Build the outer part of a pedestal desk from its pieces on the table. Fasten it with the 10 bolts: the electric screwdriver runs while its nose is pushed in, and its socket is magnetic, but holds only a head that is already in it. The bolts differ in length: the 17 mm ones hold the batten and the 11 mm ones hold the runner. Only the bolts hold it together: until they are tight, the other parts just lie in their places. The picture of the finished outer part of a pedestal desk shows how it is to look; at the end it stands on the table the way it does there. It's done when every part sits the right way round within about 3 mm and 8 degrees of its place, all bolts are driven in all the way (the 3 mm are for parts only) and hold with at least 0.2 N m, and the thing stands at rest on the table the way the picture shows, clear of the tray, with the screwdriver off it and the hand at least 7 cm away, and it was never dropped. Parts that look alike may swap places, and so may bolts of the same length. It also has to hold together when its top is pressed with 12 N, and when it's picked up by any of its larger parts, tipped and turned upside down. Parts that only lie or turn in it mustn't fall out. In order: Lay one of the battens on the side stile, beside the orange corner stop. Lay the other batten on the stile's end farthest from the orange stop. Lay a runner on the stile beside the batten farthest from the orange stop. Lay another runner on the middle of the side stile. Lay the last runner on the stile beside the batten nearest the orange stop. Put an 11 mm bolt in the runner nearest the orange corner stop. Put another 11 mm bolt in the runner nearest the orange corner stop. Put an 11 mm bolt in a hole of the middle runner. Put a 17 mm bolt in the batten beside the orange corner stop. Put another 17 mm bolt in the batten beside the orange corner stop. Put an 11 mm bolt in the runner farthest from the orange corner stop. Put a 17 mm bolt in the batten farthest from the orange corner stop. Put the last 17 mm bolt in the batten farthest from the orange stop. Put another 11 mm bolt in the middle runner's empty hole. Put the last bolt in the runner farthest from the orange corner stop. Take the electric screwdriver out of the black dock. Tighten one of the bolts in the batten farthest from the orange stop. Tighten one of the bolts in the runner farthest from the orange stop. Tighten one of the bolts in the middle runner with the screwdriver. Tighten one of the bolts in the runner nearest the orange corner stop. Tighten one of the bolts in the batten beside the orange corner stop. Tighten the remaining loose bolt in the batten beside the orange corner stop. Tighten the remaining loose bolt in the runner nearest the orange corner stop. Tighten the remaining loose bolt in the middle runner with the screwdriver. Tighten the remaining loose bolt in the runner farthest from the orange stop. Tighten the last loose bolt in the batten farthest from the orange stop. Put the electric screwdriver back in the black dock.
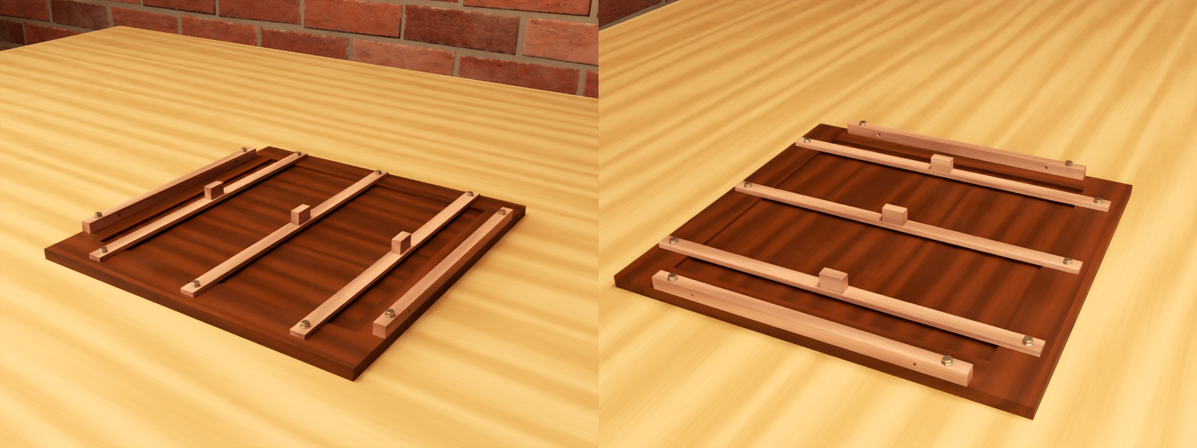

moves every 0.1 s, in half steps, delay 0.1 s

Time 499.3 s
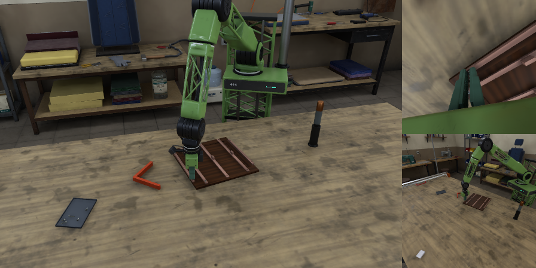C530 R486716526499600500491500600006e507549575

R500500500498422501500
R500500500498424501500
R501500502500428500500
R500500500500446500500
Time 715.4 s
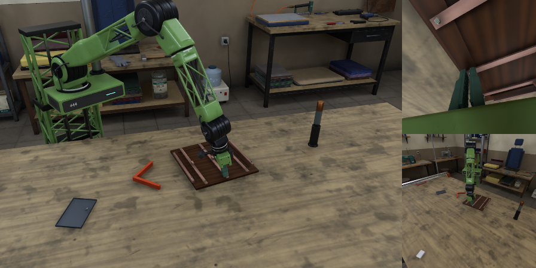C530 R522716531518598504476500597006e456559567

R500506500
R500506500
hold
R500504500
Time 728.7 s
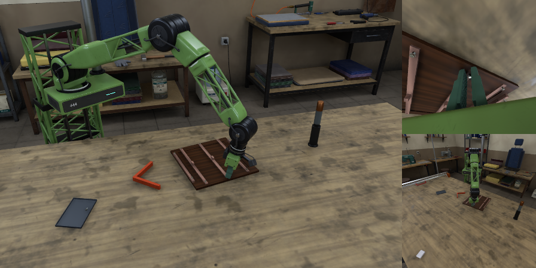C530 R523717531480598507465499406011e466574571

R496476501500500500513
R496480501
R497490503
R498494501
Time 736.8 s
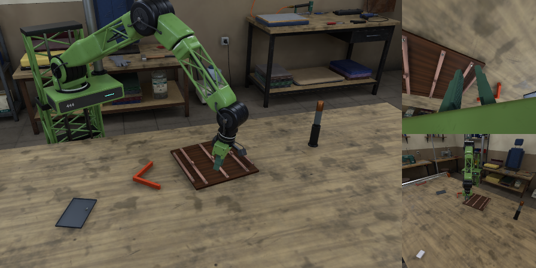C530 R508695513481598509456499410026e453558564

B500500446
B500500458
B500500476
hold
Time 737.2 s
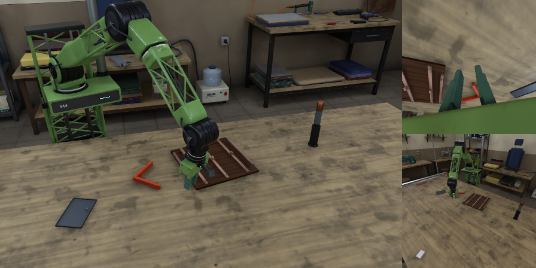C530 R483695487483598512443500418026e434558544

hold
hold
hold
hold
hold
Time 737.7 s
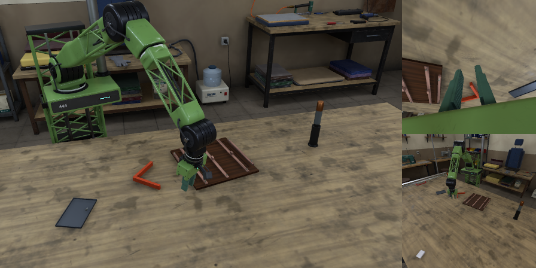C530 R482695486483598512443499418026e433558543

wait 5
R497500500502498499500
R489502499503492495500
R473506497507484486500
R453510498513474478500
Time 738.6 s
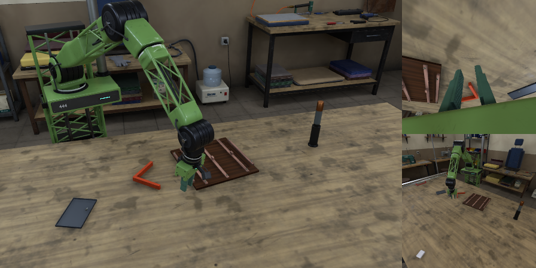C530 R481695486485598512446502416026e432558543

R438512499516466473500
R435512499515462468500
R435508499516462467500
R432510498518462469500
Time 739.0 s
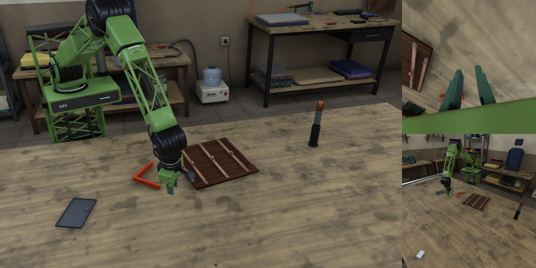C530 R468697486501598521471520406026e421552537

R432510498518462469500
R431510500516462467500
R428508500518460466500
R425508499518458466500
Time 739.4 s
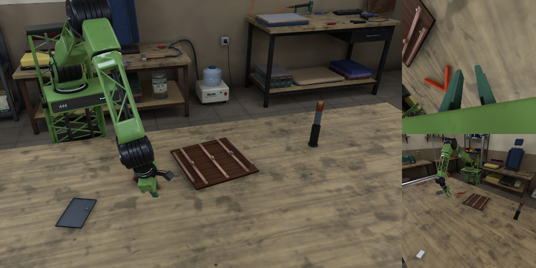C530 R453699486516592535505535406026e407551528

R421508498518456463500
R415508500519454462500
R408508501522450459500
R405508504523448456500
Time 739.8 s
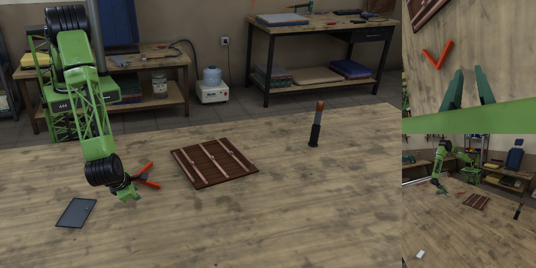C530 R436701486525580554544540420026e393556517

R402508501523448456500
R398510499523448456500
R395510499523448456500
R394510500522446459500
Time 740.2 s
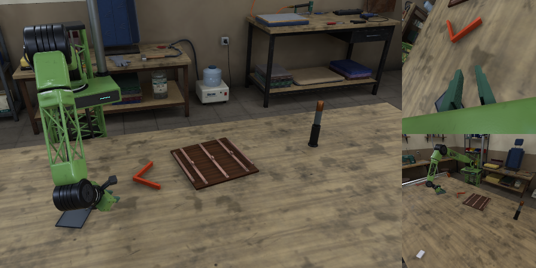C530 R414703486524561575582529450026e379568505

R398510499521448460500
R407514497521454463500
R425522497517464471500
R449526497513474481500
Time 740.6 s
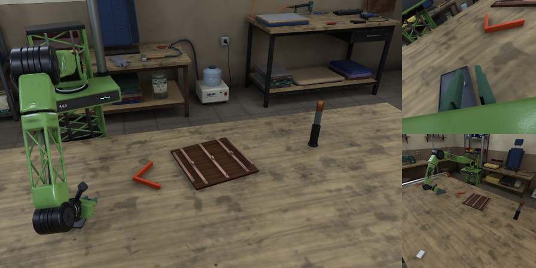C530 R394705486511544589599507484026e370582497

R473524500505484490500
R490518501
R498508501500498500500
R500504500
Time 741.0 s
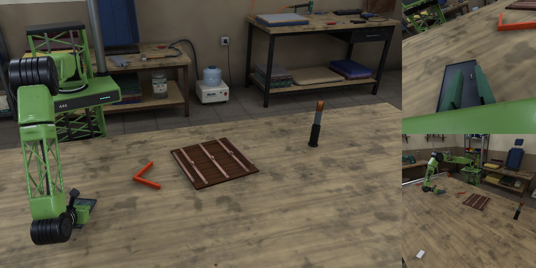C530 R389709486506540591600500494026e368590494

hold
hold
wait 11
R500502500500500500495
R500506503
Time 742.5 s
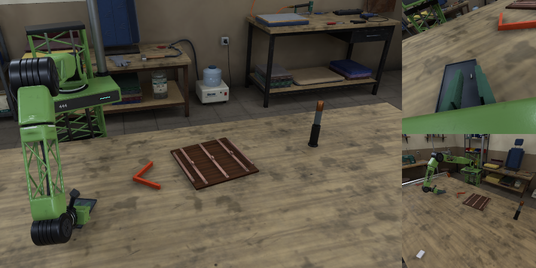C530 R389710486506540591600500494026e368590494

R498512507500500500492
R499518511
R499522511
R499522508
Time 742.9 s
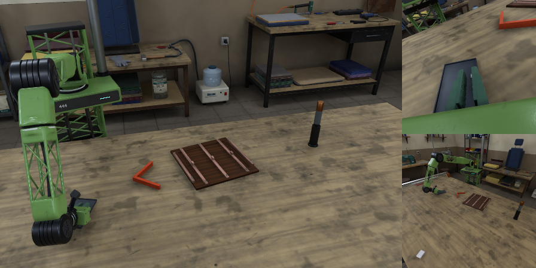C530 R388712487506540591600500494014e369591494

R500518506
R500510503
R498508501500502500503
R498508501500502500503
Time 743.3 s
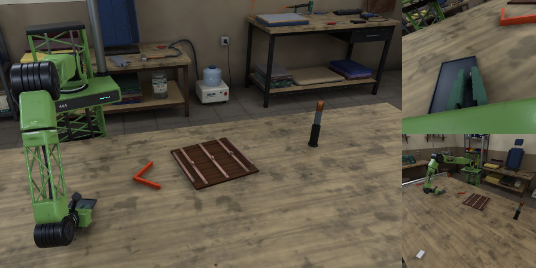C530 R388715488506540591600500494013e369593493

R500508503498500501485
hold
hold
hold
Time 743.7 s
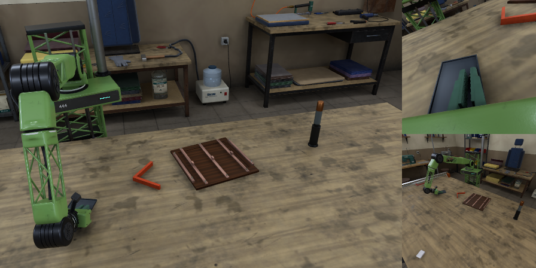C530 R388715488506540591600501493007e369594493

hold
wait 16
R503502500500500500500
hold
hold
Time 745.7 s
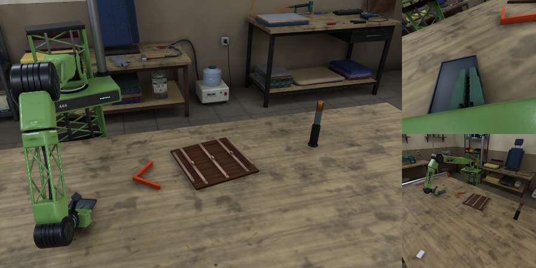C530 R388715489506540591600501493006e369594493

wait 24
R500502500500500500514
R500502500500500500505
hold
hold
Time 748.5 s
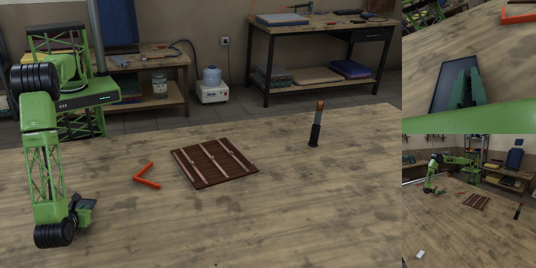C530 R388715488506540592600501494011e369594493

R501500502
R501498502
R502494499500502500504
R499486496500504500500
